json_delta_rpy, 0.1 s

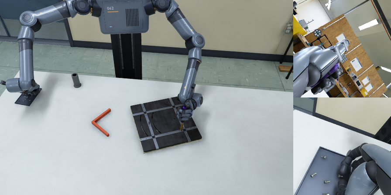R 333 -580 17, -7 -22 -97, -89 45 -4, 2, tips 17 33 108, 25 60 109, 6 44 75, -13 41 66. L 666 219 197, 25 -93 26, -92 -31 -22, 0, tips 69 -94 79, 25 -47 84, 6 -36 73, -13 -37 72. Base. Camera 1411 43 1087, -69 5 -73, 7 100 0

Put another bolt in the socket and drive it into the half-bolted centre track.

{"left": {"position": {"x": 0.1, "y": -0.2, "z": -0.5}}}
